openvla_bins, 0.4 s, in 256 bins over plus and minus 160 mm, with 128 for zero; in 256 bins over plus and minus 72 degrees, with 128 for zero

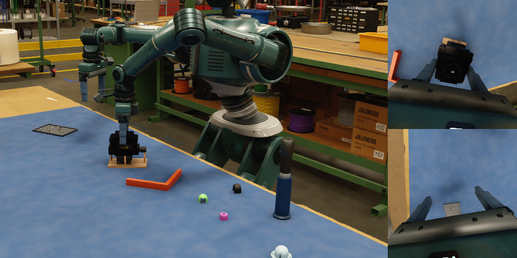R -363 -124 1851, -2 95 30, -37 27 -89, 104. L -228 24 1665, -5 95 31, -4 -31 95, 71. Base. Camera 1377, 2 -95 -30

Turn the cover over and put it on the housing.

128 128 128 128 128 128 240 128 131 129 127 128 127 143 128 128 128
